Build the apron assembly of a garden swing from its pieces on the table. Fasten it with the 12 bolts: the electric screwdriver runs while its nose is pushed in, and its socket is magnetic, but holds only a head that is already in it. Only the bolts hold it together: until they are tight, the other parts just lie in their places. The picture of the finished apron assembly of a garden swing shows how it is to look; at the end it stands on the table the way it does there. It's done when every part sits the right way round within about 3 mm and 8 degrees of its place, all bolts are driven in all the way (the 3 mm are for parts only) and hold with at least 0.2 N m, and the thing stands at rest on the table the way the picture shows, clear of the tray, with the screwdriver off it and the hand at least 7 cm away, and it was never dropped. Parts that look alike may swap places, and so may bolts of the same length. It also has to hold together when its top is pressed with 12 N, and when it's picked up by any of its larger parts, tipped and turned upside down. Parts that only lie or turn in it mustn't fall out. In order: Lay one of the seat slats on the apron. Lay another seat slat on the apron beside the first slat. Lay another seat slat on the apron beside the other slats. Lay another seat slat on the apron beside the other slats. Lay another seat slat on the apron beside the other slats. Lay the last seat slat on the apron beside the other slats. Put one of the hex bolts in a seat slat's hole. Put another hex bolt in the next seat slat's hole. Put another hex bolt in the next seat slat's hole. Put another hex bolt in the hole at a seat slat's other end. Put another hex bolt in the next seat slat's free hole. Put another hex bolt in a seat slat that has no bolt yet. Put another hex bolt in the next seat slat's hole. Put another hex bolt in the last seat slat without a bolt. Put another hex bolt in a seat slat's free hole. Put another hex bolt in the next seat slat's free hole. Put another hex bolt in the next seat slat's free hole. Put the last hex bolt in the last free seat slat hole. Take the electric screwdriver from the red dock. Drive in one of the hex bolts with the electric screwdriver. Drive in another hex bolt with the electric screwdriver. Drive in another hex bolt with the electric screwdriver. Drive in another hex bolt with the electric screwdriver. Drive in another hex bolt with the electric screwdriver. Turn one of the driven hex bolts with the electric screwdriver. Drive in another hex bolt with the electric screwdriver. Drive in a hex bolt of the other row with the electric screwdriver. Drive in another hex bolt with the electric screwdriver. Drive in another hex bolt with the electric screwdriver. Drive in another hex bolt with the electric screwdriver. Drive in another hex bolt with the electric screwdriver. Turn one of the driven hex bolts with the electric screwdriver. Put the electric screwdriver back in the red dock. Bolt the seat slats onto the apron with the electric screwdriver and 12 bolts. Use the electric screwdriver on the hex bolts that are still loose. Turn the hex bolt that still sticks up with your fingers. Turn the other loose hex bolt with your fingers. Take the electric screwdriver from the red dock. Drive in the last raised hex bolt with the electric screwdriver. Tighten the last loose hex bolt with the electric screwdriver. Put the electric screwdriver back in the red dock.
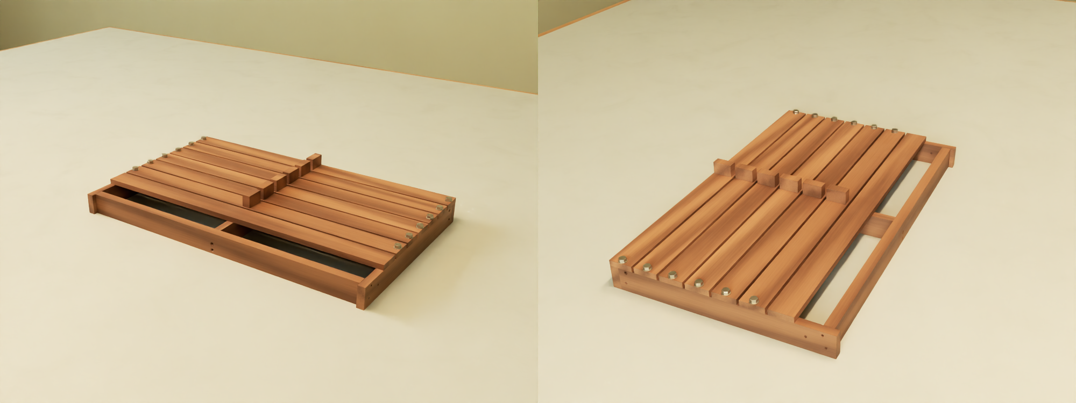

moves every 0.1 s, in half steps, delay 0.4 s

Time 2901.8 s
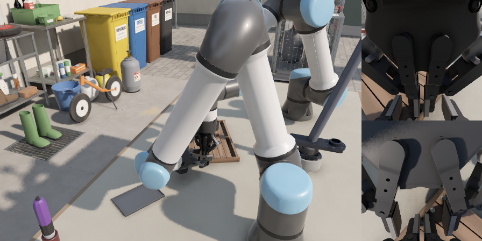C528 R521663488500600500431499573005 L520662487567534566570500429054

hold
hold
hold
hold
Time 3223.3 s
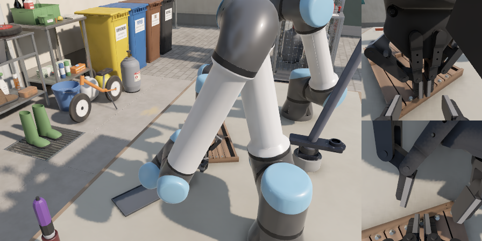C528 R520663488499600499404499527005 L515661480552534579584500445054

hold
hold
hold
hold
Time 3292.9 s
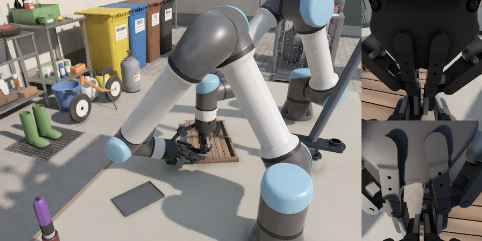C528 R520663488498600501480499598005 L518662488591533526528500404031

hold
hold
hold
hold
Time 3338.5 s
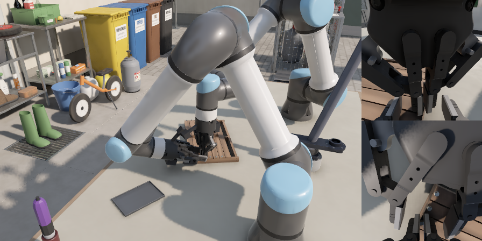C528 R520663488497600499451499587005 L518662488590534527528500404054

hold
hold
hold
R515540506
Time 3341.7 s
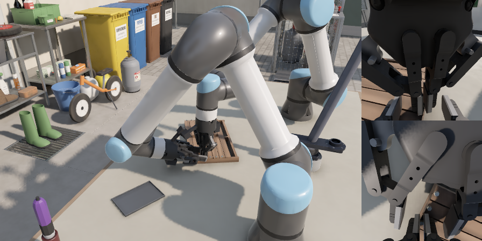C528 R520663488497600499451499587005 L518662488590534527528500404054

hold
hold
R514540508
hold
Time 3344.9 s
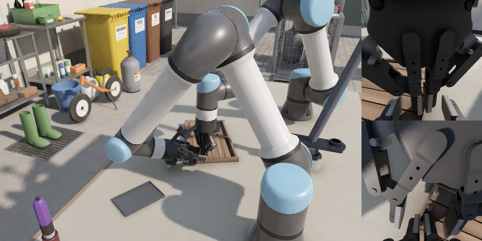C528 R520663488497600499451499587005 L518662488590534527529500404054

L504500498500474500500
L501500497501478502500
L501500497500488500500
L500500500500496500500
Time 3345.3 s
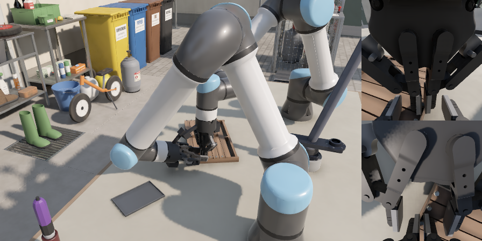C528 R520663488497600499451499587005 L518662488584534542545500410054

hold
hold
hold
hold
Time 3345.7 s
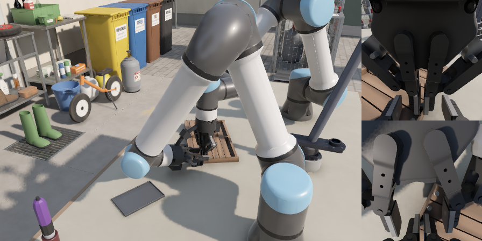C528 R520663488497600499451499587005 L518662487578533552556500417054

hold
hold
hold
L500500500500500500460
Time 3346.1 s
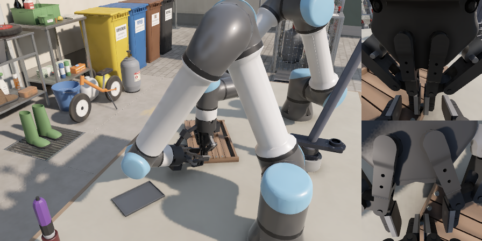C528 R520663488497600499451499587005 L518662487578534553556500417054

L500500500500500500460
L500500500500500500460
L500500500500500500468
hold
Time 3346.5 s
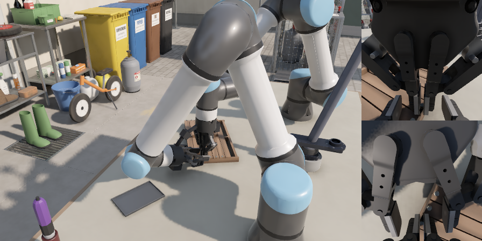C528 R520663488497600499451499587005 L518662487578534553556500417053

hold
hold
R514542508
hold
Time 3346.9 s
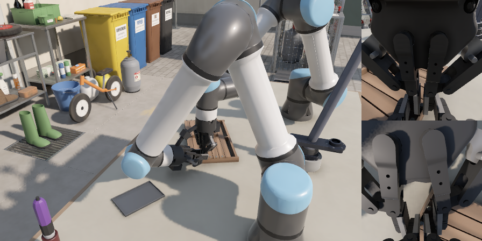C528 R520663488497600499451499587005 L518662487578534552556500417031

hold
hold
hold
hold
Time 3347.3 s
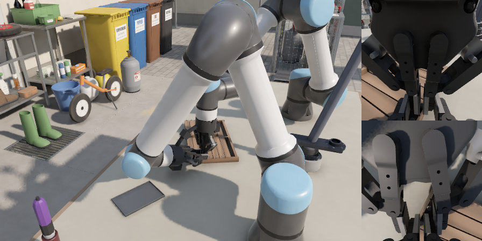C528 R520663488497600499451499587005 L518662487578534552556500417031

hold
hold
hold
hold
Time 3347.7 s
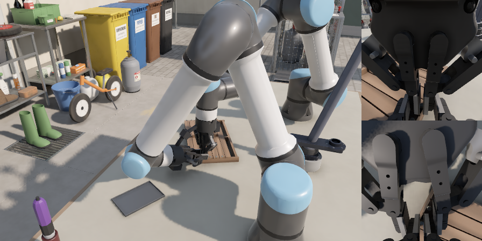C528 R520663488497600499451499587005 L518662487578534552556500417031

hold
hold
hold
hold
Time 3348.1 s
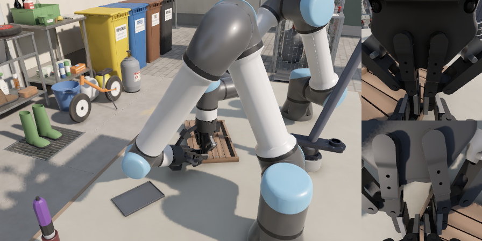C528 R520663488497600499451499587005 L518662487578534552556500417031

hold
hold
hold
hold
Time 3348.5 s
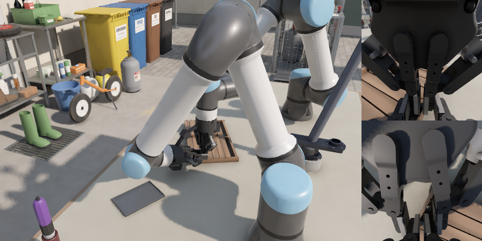C528 R520663488497600499451499587005 L518662487578534552556500417031

hold
hold
hold
hold
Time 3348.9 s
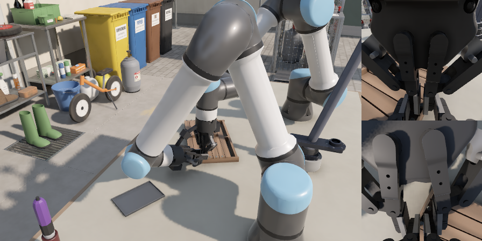C528 R520663488497600499451499587005 L518662487578534552556500417031

hold
hold
hold
hold
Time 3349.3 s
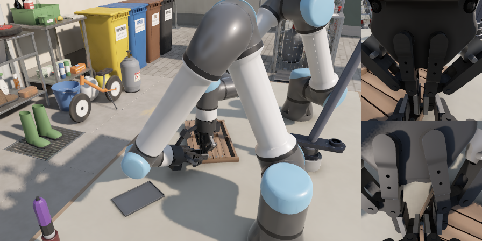C528 R520663488497600499451499587005 L518662487578534552556500417031

hold
hold
hold
hold
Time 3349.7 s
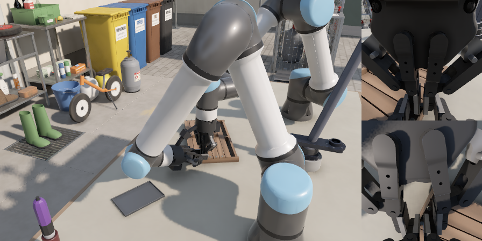C528 R520663488497600499451499587005 L518662487578534552556500417031

hold
hold
hold
hold
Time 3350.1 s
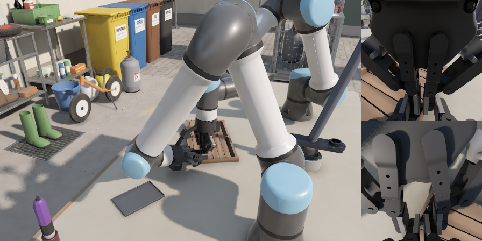C528 R520663488497600499451499587005 L518662487578534552556500417031

hold
hold
hold
hold
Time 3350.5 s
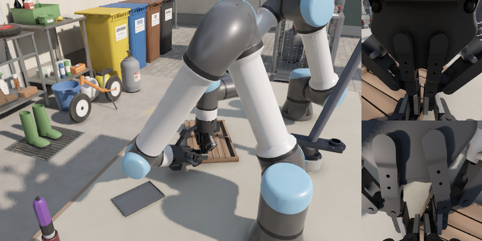C528 R520663488497600499451499587005 L518662487578534552556500417031

hold
hold
hold
hold
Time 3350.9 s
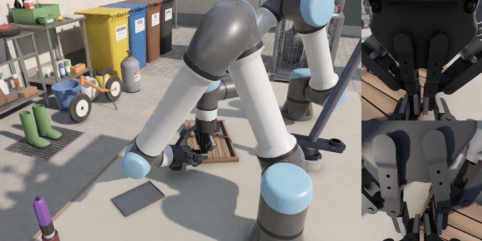C528 R520663488497600499451499587005 L518662487578534552556500417031

hold
hold
hold
hold
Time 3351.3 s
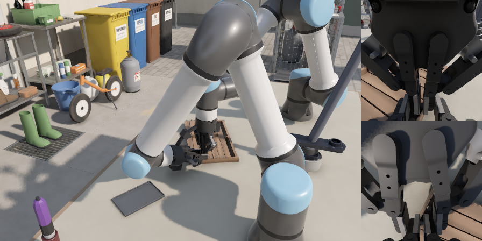C528 R520663488497600499451499587005 L518662487578534552556500417031

hold
hold
hold
hold
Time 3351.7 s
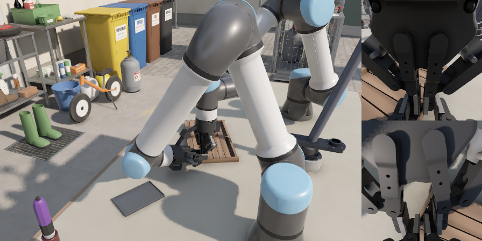C528 R520663488497600499451499587005 L518662487578534552556500417031

hold
hold
hold
hold
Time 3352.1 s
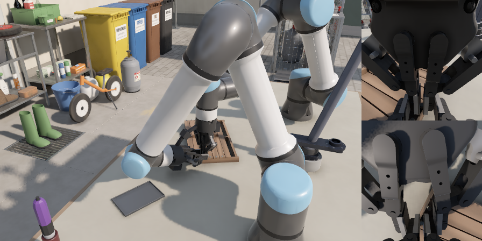C528 R520663488497600499451499587005 L518662487578534552556500417031

hold
hold
hold
hold
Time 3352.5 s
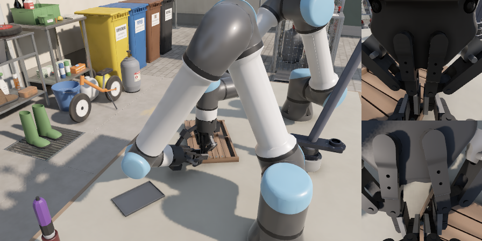C528 R520663488497600499451499587005 L518662487578534552556500417031

hold
hold
hold
hold
